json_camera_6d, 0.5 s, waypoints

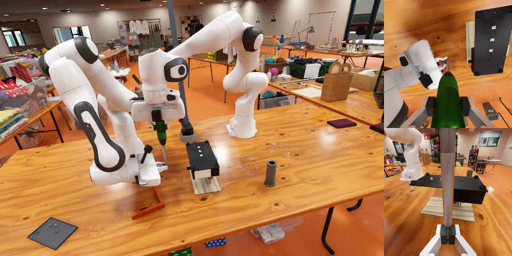R -119 164 913, 94 -8 32, 33 39 -86, 1. L -123 -5 836, 7 90 43, 100 -7 -3, 35. Camera 651, -7 -90 -43
{"right": {"position": [-0.119, 0.164, 0.913], "rotation": [0.059, -0.919, -0.390, 0.328, 0.387, -0.862], "gripper": 0.001}, "left": {"position": [-0.123, -0.005, 0.836], "rotation": [-0.001, -0.429, 0.903, 0.997, -0.066, -0.031], "gripper": 0.035}}

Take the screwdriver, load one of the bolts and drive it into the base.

{"right": {"position": [-0.119, 0.163, 0.913], "rotation": [0.058, -0.919, -0.391, 0.327, 0.387, -0.862], "gripper": 0.000}, "left": {"position": [-0.124, -0.006, 0.836], "rotation": [-0.222, -0.404, 0.887, 0.972, -0.163, 0.169], "gripper": 0.025}}
